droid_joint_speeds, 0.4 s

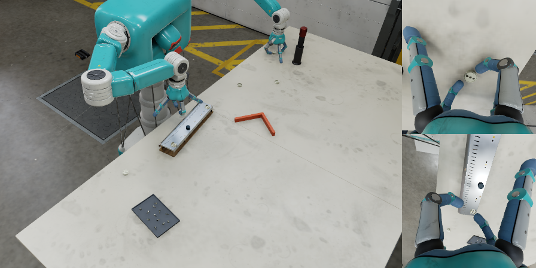R joints 71 79 -65 134 -87 85 -73, 340 -282 139, 0 0 -100, 81 -59 0, 30, tips 0 -22 111, 95 0 110, 0 22 111, -96 0 108. L joints 54 78 -71 85 -90 67 -120, 455 503 -1, 0 0 -100, -75 -67 0, 33, tips 0 23 111, 93 0 111, 0 -24 111, -95 0 110. Torso joints 379. Base. Camera 953 -1206 1091, -35 63 -70, 87 49 0

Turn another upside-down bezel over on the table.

[0.00, 0.00, 0.00, 0.00, 0.00, 0.00, 0.00, 0.77, 0.000, 0.000, 0.000, 0.000, 0.000, 0.000, 0.000, 0.000, 0.000, 0.000, 0.000, 0.000, -0.01, 0.00, 0.00, -0.01, 0.00, -0.01, -0.01, 0.79, 0.000, -0.010, 0.001, 0.002, 0.000, 0.000, 0.000, 0.011, 0.001, 0.000, 0.000, 0.000, 0.000, 0.000, 0.000, 0.000]
